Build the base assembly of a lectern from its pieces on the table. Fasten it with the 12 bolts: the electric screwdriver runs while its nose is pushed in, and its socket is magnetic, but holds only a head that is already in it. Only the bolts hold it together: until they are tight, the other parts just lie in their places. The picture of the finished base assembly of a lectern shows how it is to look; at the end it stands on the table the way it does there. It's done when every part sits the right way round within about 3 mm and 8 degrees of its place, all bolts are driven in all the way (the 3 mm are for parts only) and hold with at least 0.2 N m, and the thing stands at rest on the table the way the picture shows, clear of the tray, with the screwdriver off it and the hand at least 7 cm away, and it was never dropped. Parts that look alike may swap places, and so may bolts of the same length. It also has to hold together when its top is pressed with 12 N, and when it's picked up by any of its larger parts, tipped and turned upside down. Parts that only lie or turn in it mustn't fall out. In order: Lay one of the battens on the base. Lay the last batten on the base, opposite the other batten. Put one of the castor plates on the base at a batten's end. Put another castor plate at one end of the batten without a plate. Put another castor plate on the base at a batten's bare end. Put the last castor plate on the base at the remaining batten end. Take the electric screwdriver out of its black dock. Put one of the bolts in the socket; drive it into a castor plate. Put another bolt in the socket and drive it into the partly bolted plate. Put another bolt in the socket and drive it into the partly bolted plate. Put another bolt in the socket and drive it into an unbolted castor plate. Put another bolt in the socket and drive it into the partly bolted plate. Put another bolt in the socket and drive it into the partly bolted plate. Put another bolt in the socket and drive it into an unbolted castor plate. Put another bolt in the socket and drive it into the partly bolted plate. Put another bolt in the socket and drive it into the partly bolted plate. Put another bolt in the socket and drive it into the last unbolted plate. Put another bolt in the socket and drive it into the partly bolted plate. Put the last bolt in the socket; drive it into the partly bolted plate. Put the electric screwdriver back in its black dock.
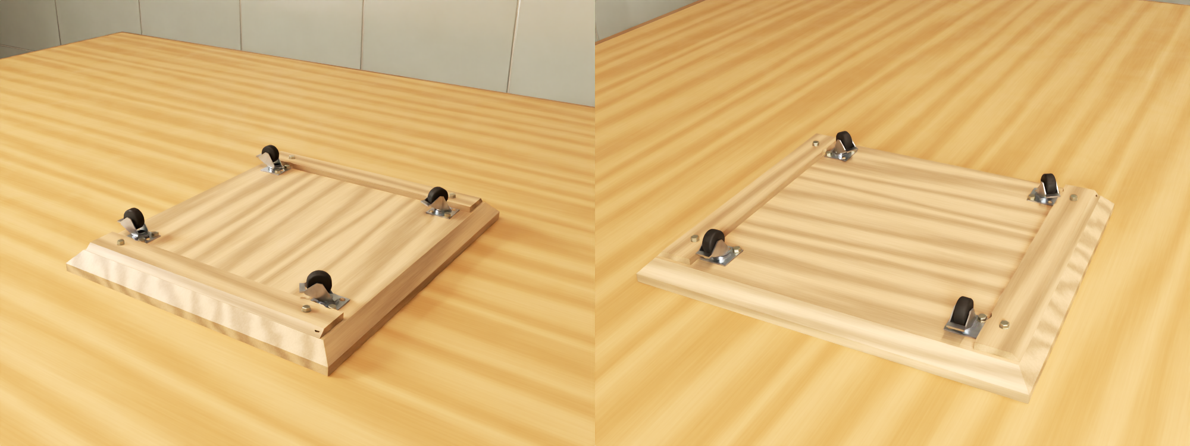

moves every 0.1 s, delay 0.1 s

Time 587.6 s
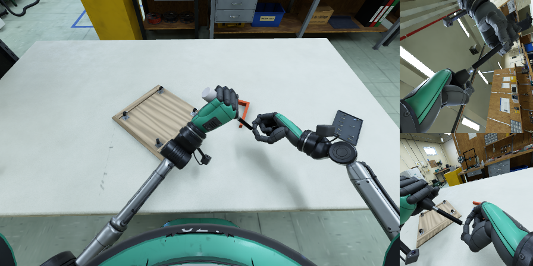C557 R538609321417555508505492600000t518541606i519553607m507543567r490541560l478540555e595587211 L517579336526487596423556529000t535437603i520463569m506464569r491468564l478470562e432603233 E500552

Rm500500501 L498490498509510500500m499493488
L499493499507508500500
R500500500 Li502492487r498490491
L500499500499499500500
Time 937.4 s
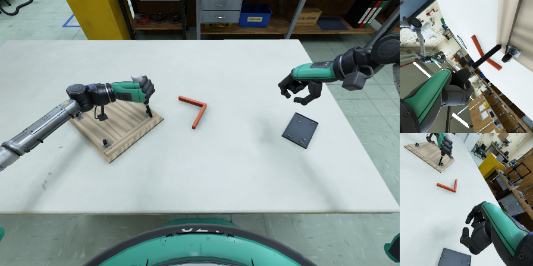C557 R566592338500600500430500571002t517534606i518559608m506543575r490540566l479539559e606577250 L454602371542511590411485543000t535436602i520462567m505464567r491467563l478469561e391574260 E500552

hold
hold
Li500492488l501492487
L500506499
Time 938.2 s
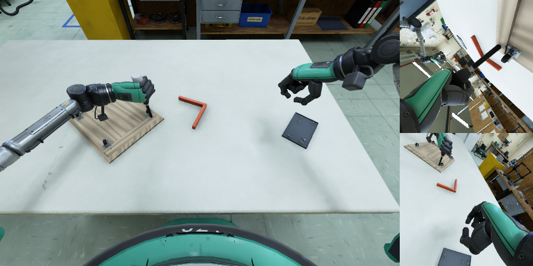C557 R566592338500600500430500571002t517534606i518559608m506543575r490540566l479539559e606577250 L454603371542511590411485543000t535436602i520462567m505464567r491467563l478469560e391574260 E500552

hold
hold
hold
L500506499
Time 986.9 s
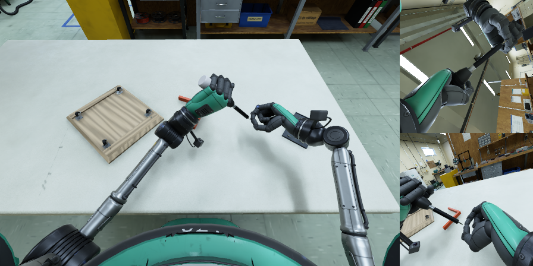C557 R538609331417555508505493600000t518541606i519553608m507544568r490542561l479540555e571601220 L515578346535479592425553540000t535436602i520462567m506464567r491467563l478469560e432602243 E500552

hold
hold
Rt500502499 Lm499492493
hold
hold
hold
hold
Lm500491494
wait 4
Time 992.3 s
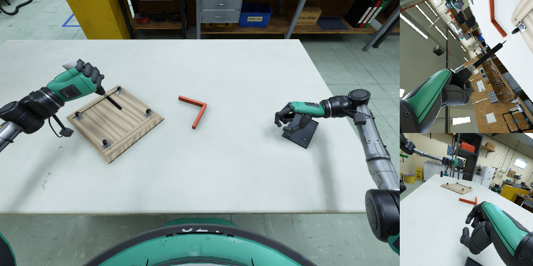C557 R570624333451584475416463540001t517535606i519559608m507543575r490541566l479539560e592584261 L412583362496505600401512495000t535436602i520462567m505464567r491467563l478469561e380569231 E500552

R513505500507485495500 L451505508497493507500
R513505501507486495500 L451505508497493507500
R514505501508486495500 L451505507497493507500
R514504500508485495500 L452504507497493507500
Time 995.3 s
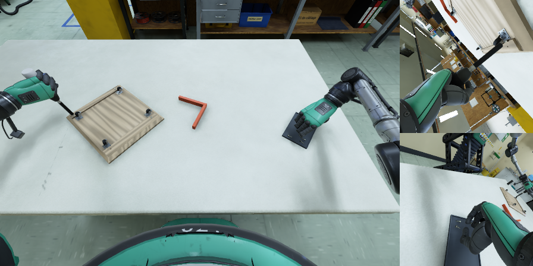C557 R595634334494600496416492447001t517535606i519559608m507543575r490541566l479539560e593569277 L366598370474509596404488475000t535436602i520462567m506464567r491467563l478469560e380567241 E500552

hold
Lm500491494
hold
L501500499
L502500498
L501501498
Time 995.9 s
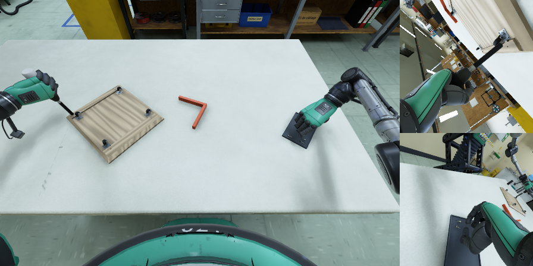C557 R595634334494600496416492447001t517535606i519559608m507543575r490541566l479539560e593569277 L366598370474509596404488475000t535436602i520462567m506464567r491467563l478469560e380567241 E500552

hold
L500501500
hold
L501500499
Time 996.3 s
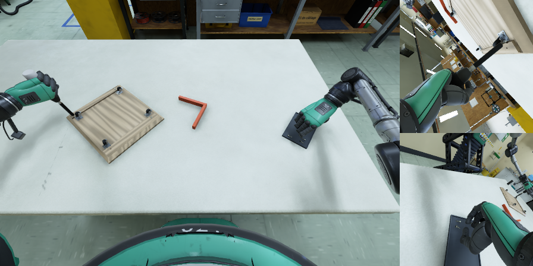C557 R595634334494600496416492447001t517535606i519559608m507543575r490541566l479539560e593569277 L366599370474509596404488475000t535436602i520462567m506464567r491467563l478469560e381568241 E500552

L501500499
hold
L501501500
L501501501
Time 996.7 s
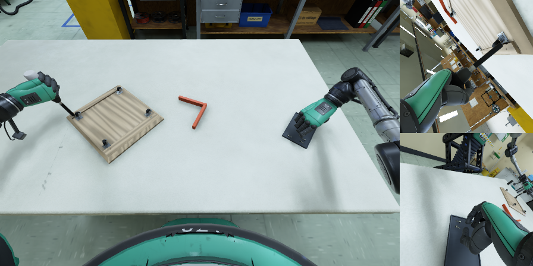C557 R595634334494600496416492447001t517535606i519559608m507543575r490541566l479539560e593569277 L367599369474509596404488475000t535436602i520462567m506464567r491467563l478469560e381568241 E500552

L500501501
L498500500
L498501499
L499501498m499491494
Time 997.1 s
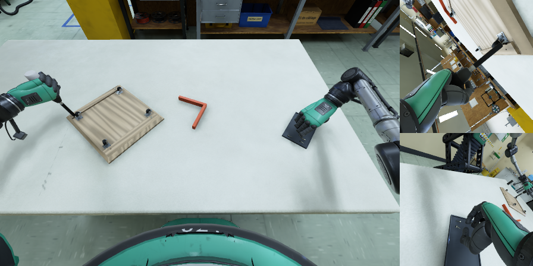C557 R595634334494600496416492447001t517535606i519559608m507543575r490541566l479539560e593569277 L366600370474509596404488475000t535436602i520462567m506464567r491467563l478469560e381568242 E500552

L500499498
L501498499l501492489
L502499499
L502501500
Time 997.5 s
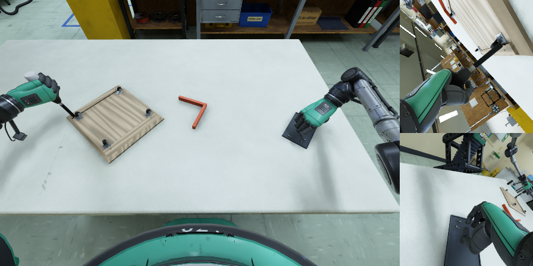C557 R595634334494600496416492447001t517535606i519559608m507543575r490541566l479539560e593569277 L366600369474509596404488475000t535436602i520462567m505464567r491467563l478469560e381568241 E500552

L501501501
L500500502
L500500501
L499501499
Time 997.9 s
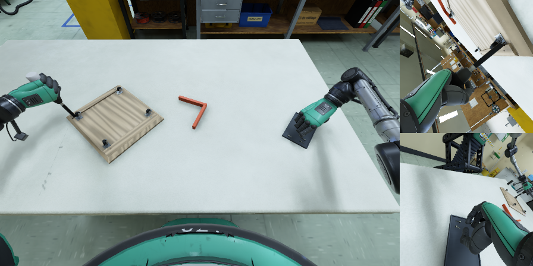C557 R595634334494600496416492447001t517535606i519559608m507543575r490541566l479539560e593569277 L367601370474509596404488475000t535436602i520462567m505464567r491467563l478469561e381569242 E500552

hold
L500500499
L501500499
L501501500m500491494
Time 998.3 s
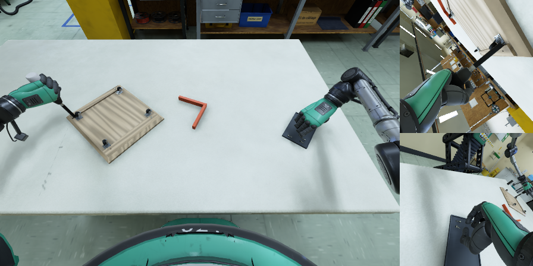C557 R595634334494600496416492447001t517535606i519559608m507543575r490541566l479539560e593569277 L366602369474509596404488475000t535436602i520462567m505464567r491467563l478469561e381569242 E500552

hold
hold
hold
hold
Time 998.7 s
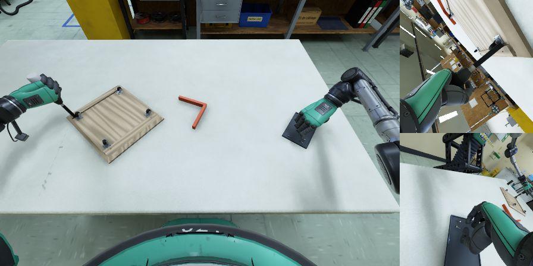C557 R595634334494600496416492447001t517535606i519559608m507543575r490541566l479539560e593569277 L366602370474509596404488475000t535436602i520462567m505464567r491467563l478469561e381569242 E500552

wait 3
Ll500492488
Lm500492493
hold
L500501499
L500502500
L500503500
L500504500
Lm500491494
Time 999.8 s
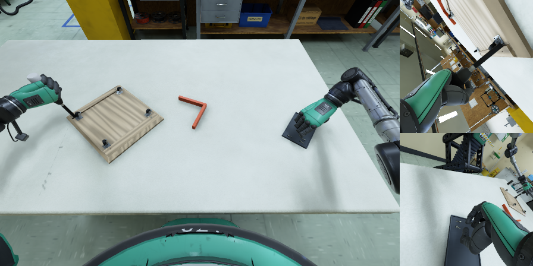C557 R595634335494600496416492447001t517535606i519559608m507543575r490541566l479539560e593569278 L366602370474510596404488475000t535436602i520462567m506464567r491467563l478469560e381569243 E500552

hold
hold
hold
hold
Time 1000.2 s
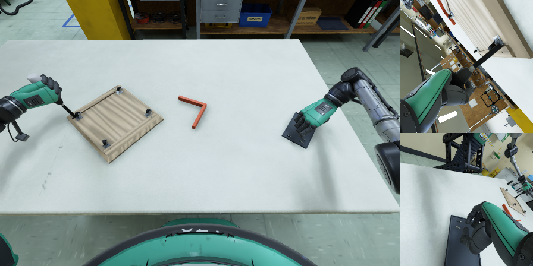C557 R595634335494600496416492447001t517535606i519559608m507543575r490541566l479539560e593569278 L366602370474510596404488475000t535436602i520462567m506464567r491467563l478469560e381569243 E500552

L500503500
L500504500
hold
hold
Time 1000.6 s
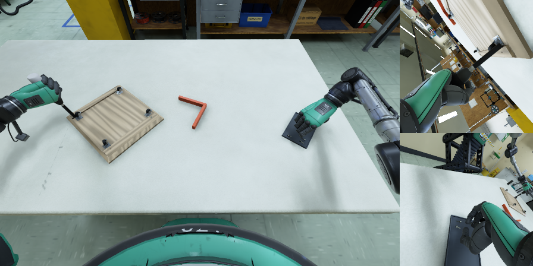C557 R595634335494600496416492447001t517535606i519559608m507543575r490541566l479539560e593569278 L366603370474510596404488475000t535436602i520462567m506464567r491467563l478469560e382569243 E500552

L500504499
hold
hold
L501504500
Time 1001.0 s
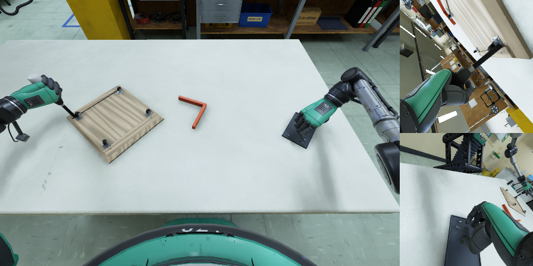C557 R595634335494600496416492447001t517535606i519559608m507543575r490541566l479539560e593569278 L366603370474510596404488475000t535436602i520462567m506464567r491467563l478469560e382569243 E500552

R500501500
R501503499 L500504500
R501506499
R502509498 L500504499
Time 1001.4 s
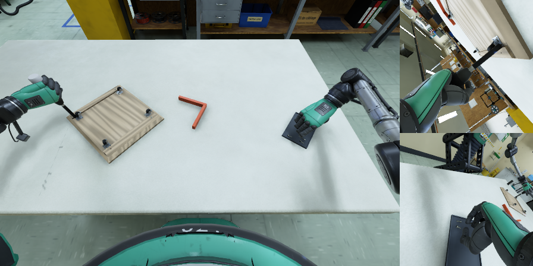C557 R595635334494600496416492447001t517535606i519559608m507543575r490541566l479539560e593569278 L366603370474510596404488475000t535436602i520462567m506464567r491467563l478469560e382569243 E500552

R502509498500499500500
R501507498
R500505499 L500505500
R500505500 Lm499491494
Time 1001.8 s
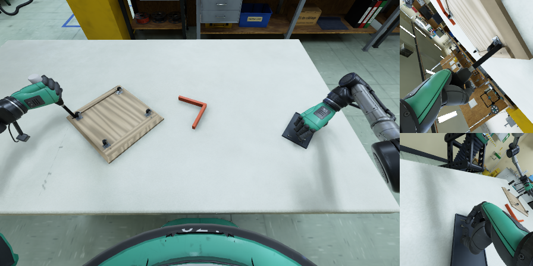C557 R596638333494600496416492446001t517535606i519559608m507543575r490541566l479539560e592569278 L366603370474510596404488475000t535436602i520462567m506464567r491467563l478469560e382570243 E500552

hold
hold
hold
L501504499
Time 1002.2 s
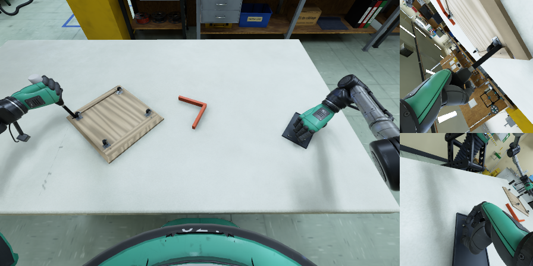C557 R596639333494600496416492446001t517535606i519559608m507543575r490541566l479539560e591569279 L366603370474510596404488475000t535436602i520462567m505464567r491467563l478469560e382570243 E500552

hold
hold
Lm500491494
L500505500l501492488
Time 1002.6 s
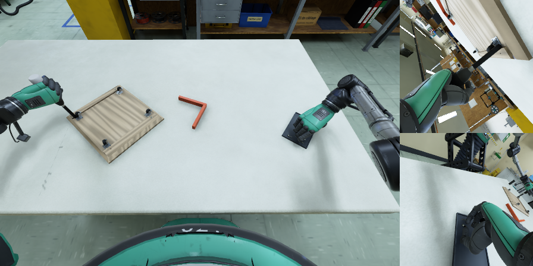C557 R596639333494600496416492446001t517535606i519559608m507543575r490541566l479539560e591569279 L366603370474510596404488475000t535436602i520462567m505464567r491467563l478469560e382570243 E500552

R500501500
R500503500
R499503501
R499503501
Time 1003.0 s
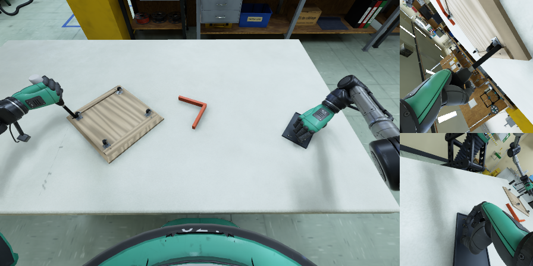C557 R596640333494600496416492446001t517535606i519559608m507543575r490541566l479539560e591569280 L366604370474510596404488475000t535436602i520462567m505464567r491467563l478469560e382570244 E500552

R500502500
R500503500 L501504499
hold
Rt501501501i500498500
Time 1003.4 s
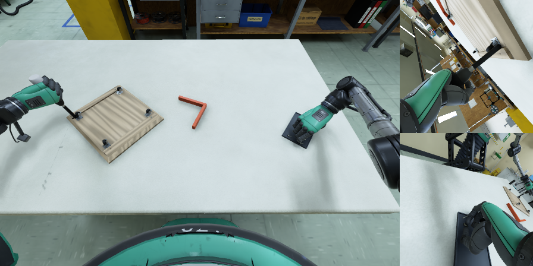C557 R596641334494600496416492446001t517535605i519559608m507543575r490541566l479539560e590568280 L366604370474510596404488475000t535436602i520462567m505464567r491467563l478469560e382570243 E500552

Rr500500499 L500505500
Rt500503499i500497498m500500498r500500498l500500499
R499503500t501505498i501495497m500500497r500500497l501500497
Rt501505498m500500497r500500497 Lm500491494
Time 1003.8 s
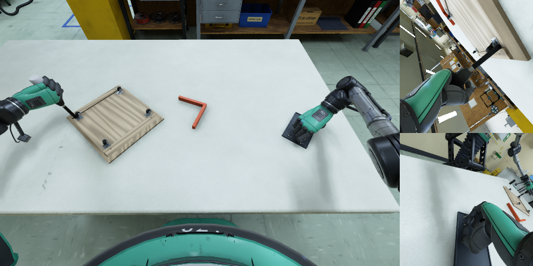C557 R596641334494600496416493446000t517537605i519556607m507543573r490541565l479539559e590568281 L366604370474510596404488475000t535436602i520462567m505464567r491467563l478469560e382570244 E500552

R501499501m500500497r500500497l501501497
R504499502i500498500m500500497r500500497l501500497 L501504499r499490494
R505504504t500501500m500500497r500500497 Ll501491489
R503504503t500500501i500500501m500500497r500500497l500500498
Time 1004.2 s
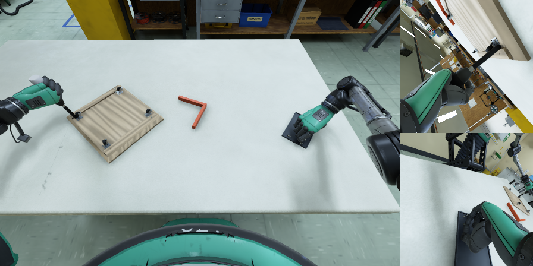C557 R597641334494600496416492446000t518540604i519554605m507543570r490541561l480539555e587564285 L366604370474510596404488475000t535436602i520462567m505464567r491467563l478469560e382570243 E500552

Rt499497503i499502502m500500497
Rm500500499r500501500l499501500 Ll500492489
Rm500500502r500501502l500500502 L501504500
Rm500500504r500500503l500500503 L501505500
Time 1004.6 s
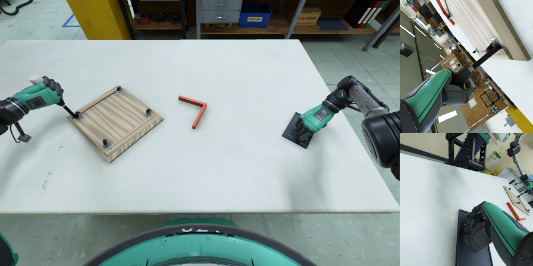C557 R598641335494600496416492446000t518540604i519555606m507543567r490541560l479540554e586562288 L366604370474510596404488475000t535436602i520462567m505464567r491467563l478469561e382570244 E500552

Rr500500503l500500503
Rm500500503e495495505 Lm500492493
Rr500500502
R500502500t500499501i500499501e502503497 L501500500
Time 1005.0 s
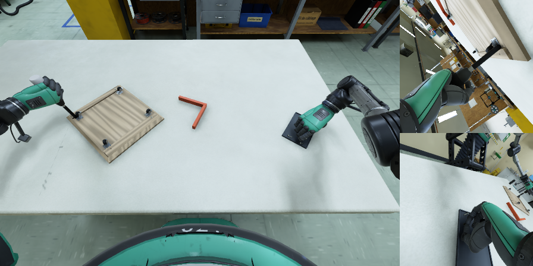C557 R598641335494600496416492446000t518540604i519555606m507543571r490541563l479540557e585560289 L366604370474510596404489475000t535436602i520462567m506464567r491467563l478469561e382570244 E500552

R500499501t500501500i500497500m500500498r500500499l500500499e508510490 L501491500
R500496501t501503499i501496499m500500497r500500497l500500498 L501488500
R500492500i501496498m500500497 L501489500
R501492498t501504498i501496498m500500497r500500497l501501498
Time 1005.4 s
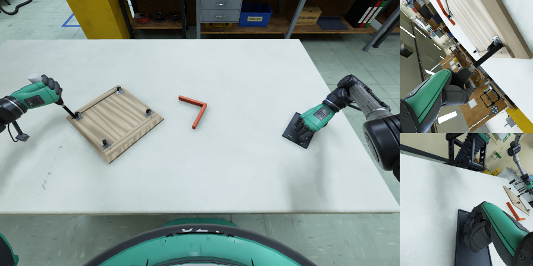C557 R598640335494600495416492446000t518540605i519554606m507543569r490541562l478540556e589565283 L367601370474509596404488475000t535436602i520462567m506464567r491467563l478469561e381568241 E500552

R501496498m500500497r500500497l501501498
Rm500500497l501501498
Rm500500497r500501497l500500498 Lm500491494
Rt500505498l500500498 Lr498491493
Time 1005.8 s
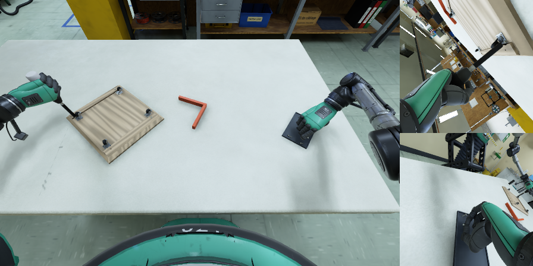C557 R598639335494600495416492446000t518540605i519553607m507543566r490541559l479541553e590565283 L367601370474509596404488475000t535436602i520462567m506464567r491467563l478469561e381569242 E500552

Rm500501498
Rr499501498l500501499 Ll500492488
Rm500501499
Rr499501499
Lr499491493
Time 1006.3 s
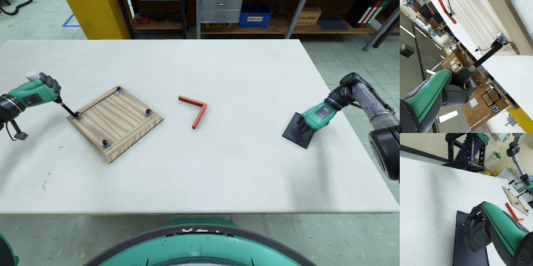C557 R598639335494600495416492446000t518541605i519554607m507545563r490543556l478542551e590565283 L367601370474509596404488475000t535436602i520462567m506464567r490467563l478469560e381569242 E500552

hold
R500499499 L500496499
R500496499 L500488499i501492488
R501493499500502500500 L503478499
R501491499500507500500 L512471497500502498500
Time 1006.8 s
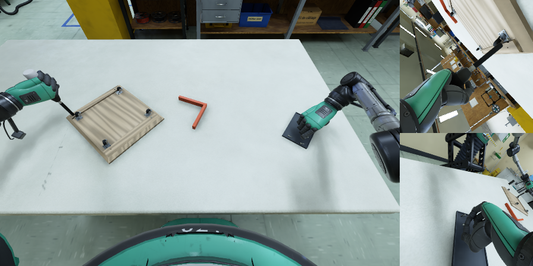C557 R598637334494600496416493447000t518541605i519554607m507545563r490543556l478542551e592566281 L367596370474509596404488475000t535436602i520462567m506464567r491467563l478469560e379566240 E500552

R501490499500513500500 L523472494501503496500
R502491499500519501500 L534481492501505495500
R502493499500523501500 L542490492502506494500
R501495500500525500500 L544494492502506493500l501492488
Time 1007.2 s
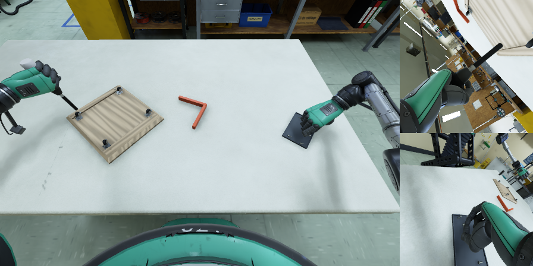C557 R599633334493600497405492470000t518541605i519554607m507545563r490543556l478542551e597571272 L381588367481509598402496481000t535436602i520462567m506464567r491467563l478469560e377563235 E500552

R501495500500525500500 L544495492502506493500
R500494499500525501500 L545495492502506493500r499491493
R501494499500525501500 L545495492503507493500i500492488m499492493
R500495499500525501500 L545494491503507493500
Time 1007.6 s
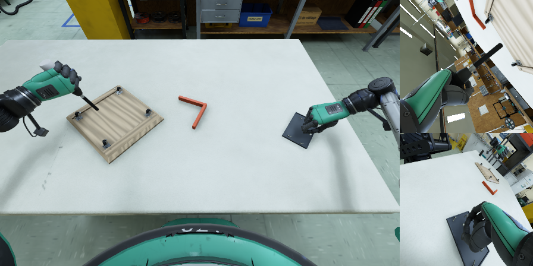C557 R599631335492600500401492508000t518541605i519554607m507545563r490543556l478542551e602577259 L401586364490506599401506490000t535436602i520462567m506464567r491467563l478469560e380568232 E500552

R499495500500525501500 L545494492502506493500
R495494499499524502500 L546494492502506493500
R490493499497523505500 L546493492502507494500
R485493499495521508500 L545493493502507494500m500491494
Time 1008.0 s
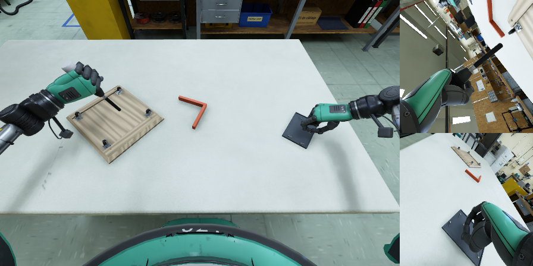C557 R596628334489599501410490543000t518541605i519554607m507545563r490543556l478542551e603581248 L421583360500503600401516500000t535436602i520462567m505464567r491467563l478469560e383573230 E500552

R481494499494518509500 L544493493502506493500
R478494499494516510500 L544494492502506493500
R476494499493516512500 L544494492502507493500
R475493498493515512500 L543494492502507493500
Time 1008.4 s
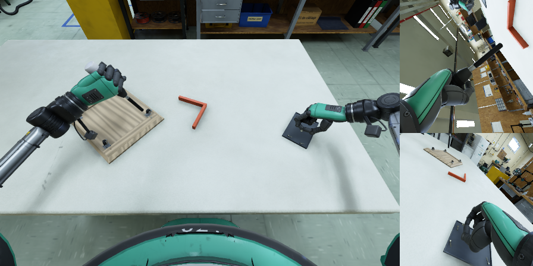C557 R586626334474596496427483566000t518541605i519554607m507545563r490543556l478542551e600585242 L440581357509499600404526509000t535436602i520462567m505464567r491467563l478469560e388580232 E500552

R474493498493514512500 L544493492502506493500
R474493498493513513500 L544494493502506494500
R474494498493513513500 L544494493502507494500
R474494498493513513500 L544494493502507493500l500492489
